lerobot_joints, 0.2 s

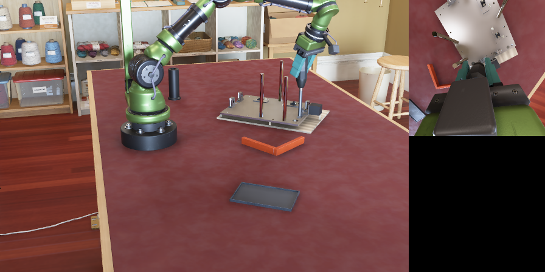R joints -11 44 -31 64 -105 -116 79, 484 21 178, -20 32 -93, 85 52 0, 37. Camera -162 -1522 617, 20 91 -37, 98 -22 -1
{"j1.pos": -11.4, "j2.pos": 43.9, "j3.pos": -31.3, "j4.pos": 64.3, "j5.pos": -105.2, "j6.pos": -115.6, "j7.pos": 78.7, "grip.pos": 39}

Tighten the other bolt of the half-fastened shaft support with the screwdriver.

{"j1.pos": -11.5, "j2.pos": 44.0, "j3.pos": -31.4, "j4.pos": 64.8, "j5.pos": -105.3, "j6.pos": -114.8, "j7.pos": 78.0, "grip.pos": 22}
